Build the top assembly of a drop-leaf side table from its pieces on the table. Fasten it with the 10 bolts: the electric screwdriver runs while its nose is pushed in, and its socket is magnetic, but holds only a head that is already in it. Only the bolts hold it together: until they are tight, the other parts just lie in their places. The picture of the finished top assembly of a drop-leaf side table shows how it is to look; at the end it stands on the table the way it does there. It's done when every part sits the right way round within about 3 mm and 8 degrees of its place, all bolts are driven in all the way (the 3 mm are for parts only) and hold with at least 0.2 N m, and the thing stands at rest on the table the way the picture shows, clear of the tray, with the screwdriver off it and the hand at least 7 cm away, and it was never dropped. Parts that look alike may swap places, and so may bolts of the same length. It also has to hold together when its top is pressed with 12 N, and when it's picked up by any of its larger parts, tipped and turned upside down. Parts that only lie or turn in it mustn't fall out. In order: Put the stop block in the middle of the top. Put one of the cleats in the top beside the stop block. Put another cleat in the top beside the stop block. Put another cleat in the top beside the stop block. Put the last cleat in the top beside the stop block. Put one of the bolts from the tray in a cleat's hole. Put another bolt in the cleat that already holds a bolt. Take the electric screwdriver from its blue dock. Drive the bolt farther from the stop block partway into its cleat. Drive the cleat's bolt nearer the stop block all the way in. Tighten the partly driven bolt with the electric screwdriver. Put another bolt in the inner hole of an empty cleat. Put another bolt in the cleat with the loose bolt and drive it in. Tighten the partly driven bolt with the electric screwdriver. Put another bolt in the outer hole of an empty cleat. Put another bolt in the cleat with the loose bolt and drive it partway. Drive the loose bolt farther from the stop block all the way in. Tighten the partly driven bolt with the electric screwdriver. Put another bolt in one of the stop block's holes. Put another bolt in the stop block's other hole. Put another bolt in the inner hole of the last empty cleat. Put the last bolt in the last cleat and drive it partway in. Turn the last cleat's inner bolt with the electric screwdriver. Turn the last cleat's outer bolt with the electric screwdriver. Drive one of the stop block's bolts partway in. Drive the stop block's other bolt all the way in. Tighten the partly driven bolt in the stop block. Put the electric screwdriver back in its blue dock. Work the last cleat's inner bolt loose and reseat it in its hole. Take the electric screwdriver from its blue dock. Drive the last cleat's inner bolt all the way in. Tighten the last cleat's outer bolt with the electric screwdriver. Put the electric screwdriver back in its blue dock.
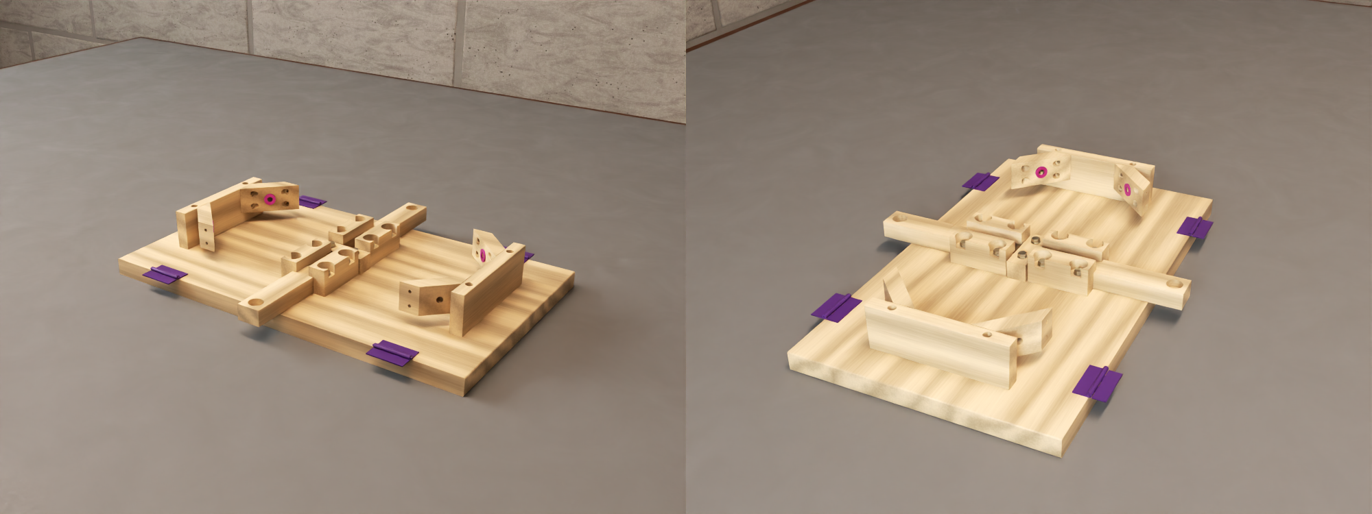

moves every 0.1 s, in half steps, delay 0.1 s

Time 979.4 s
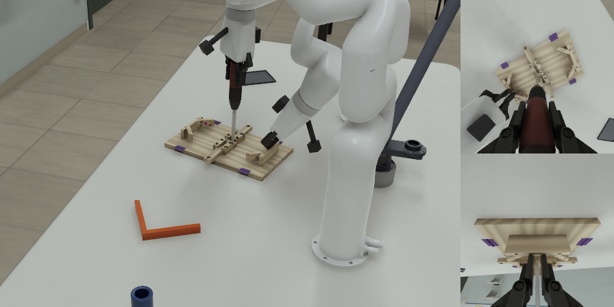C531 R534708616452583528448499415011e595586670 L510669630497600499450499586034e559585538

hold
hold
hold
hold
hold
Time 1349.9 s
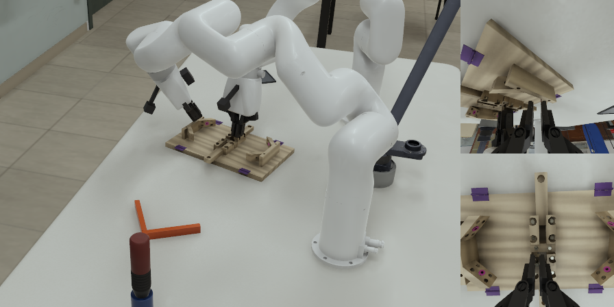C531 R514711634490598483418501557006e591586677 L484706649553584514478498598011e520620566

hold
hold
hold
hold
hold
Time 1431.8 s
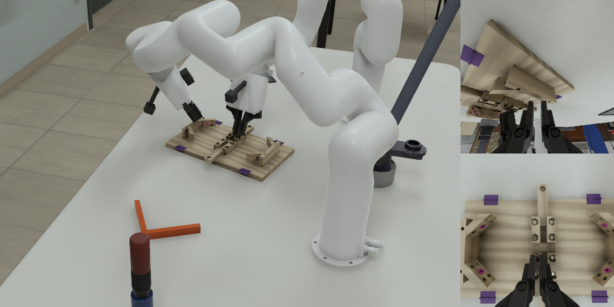C531 R515711635479592467416500554005e594585677 L484707649553584513478499598011e519622566

hold
hold
hold
hold
hold
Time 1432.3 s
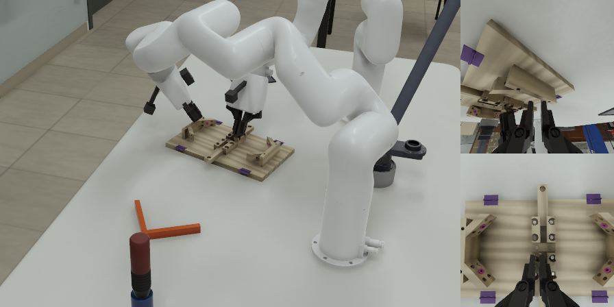C531 R515711635479592467416500554005e594585677 L484707649553584513478499598011e519622566

R497500499503500497500
R497500497509500495500
R496500495510500493500
R498500494508500493500
R496502495510500493500
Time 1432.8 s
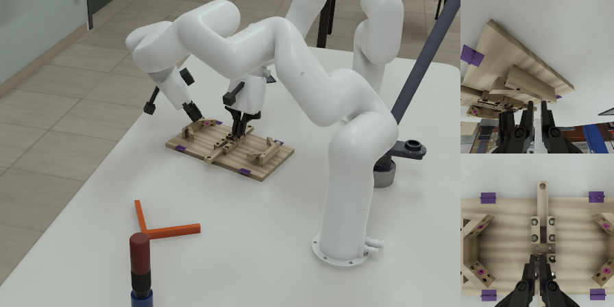C531 R514711635484595474416500554005e593585677 L484707649553584513478499598011e519622566

R496502495510500493500
R498500494510500493500
R499500496510500493500
R499500496510500493500
R497500497510500493500
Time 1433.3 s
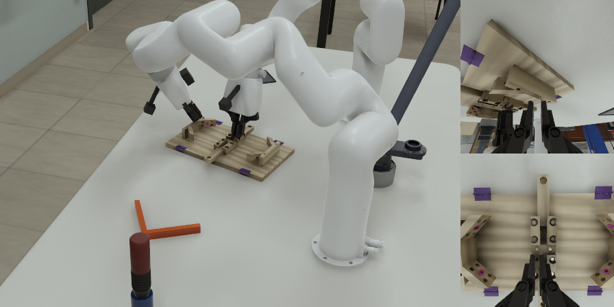C531 R514711634490598484416500555005e591586677 L484707649553584513478499598011e519622566

R499500496509500495500
R499500498507500496500
R499500498505500496500
R497500499505500496500
hold
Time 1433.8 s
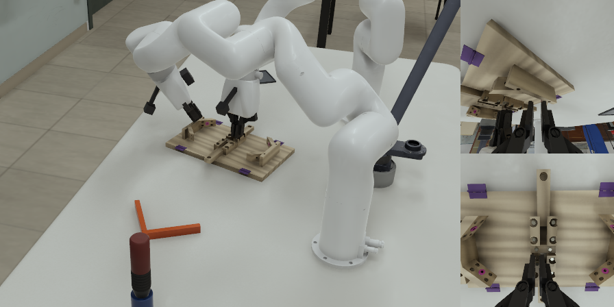C531 R513711633494599491416500554005e589586676 L484707649553584513478499598011e519622566

R499500498
R499500498500500500500
hold
hold
R499500498500500500514
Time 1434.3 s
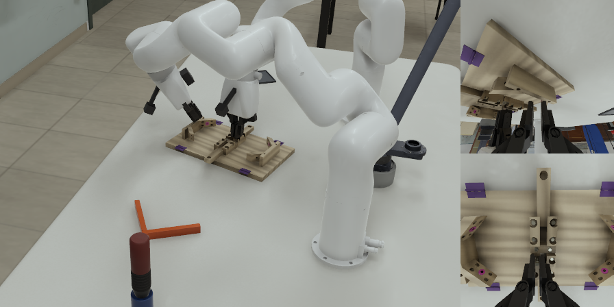C531 R513711633495600492416500554005e589586676 L484707649553584513478499598011e519622566

R499500498500500500508
hold
hold
hold
hold
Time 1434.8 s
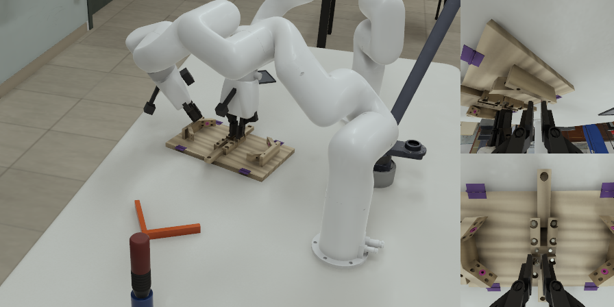C531 R513711633495600492416500554014e589586676 L484707649553584513478499598011e519622566

hold
hold
hold
hold
hold
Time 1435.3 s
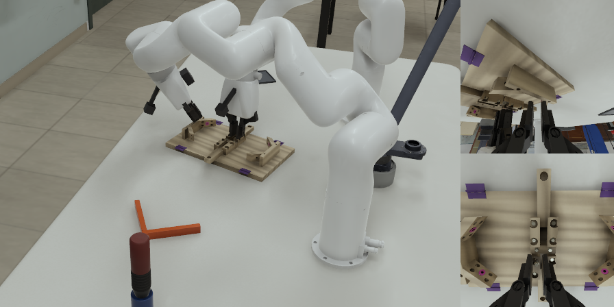C531 R513711633495600492416500554014e589586676 L484707649553584513478499598011e519622566

hold
hold
R501498502501500497500
R503494501505500496500
R500490500509500495500
R502486499510500493500
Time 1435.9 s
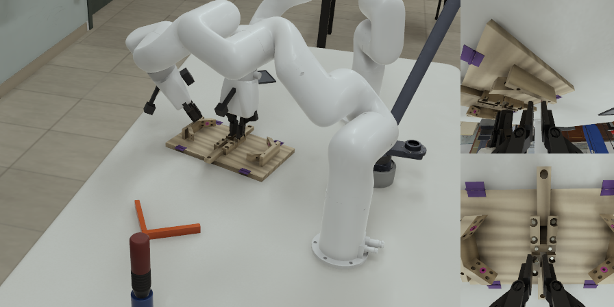C531 R514710633497600495416500554014e589586676 L484707649553584513478499598011e519622566

R501488502508502493500
R500492500507502496500
hold
R500498500
hold
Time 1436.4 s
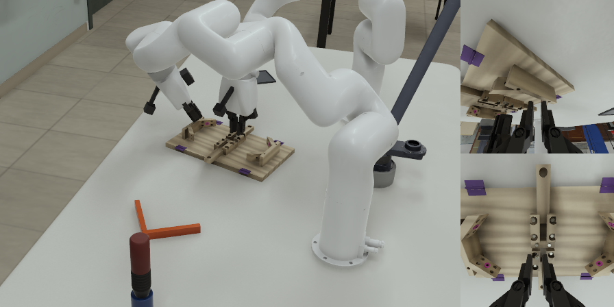C531 R514708633500600500417500555014e588587676 L484707649553584513478499598011e519622566

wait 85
R500502500
R500506500
R503508501
R503508503
R501508502
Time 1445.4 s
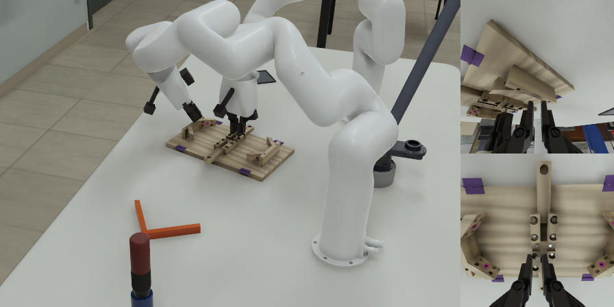C531 R514710634500600500417500555014e588587675 L484707649553584513478499598011e519622566

R501510502
R503510503
R503508503
R501506502
R500506500
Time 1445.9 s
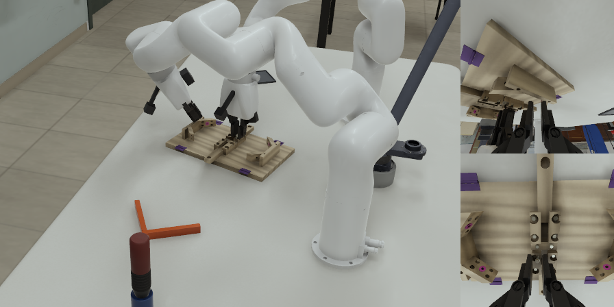C531 R514712634500600500417500555014e587587675 L484707649553584513478499598011e519622566

hold
hold
R500500500500500500486
hold
hold
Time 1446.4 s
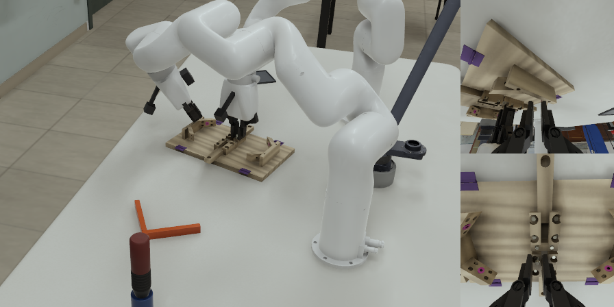C531 R514712634500600500417500555011e586587675 L484707649553584513478499598011e519622566

hold
hold
R500500500
hold
hold
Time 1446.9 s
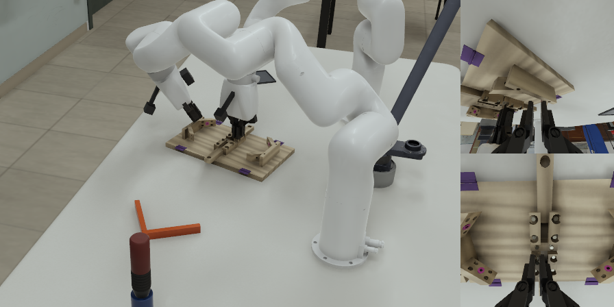C531 R514712634500600500417500555006e586587675 L484707649553584513478499598011e519622566

hold
hold
hold
hold
hold
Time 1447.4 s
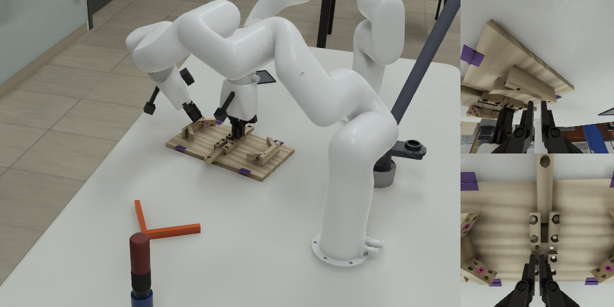C531 R514712634500600500417500555006e586587675 L484707649553584513478499598011e519622566

R500500500498500501500
R500498500497500503500
R500498500495500504500
R500498500495498504500
R500498500494500502500
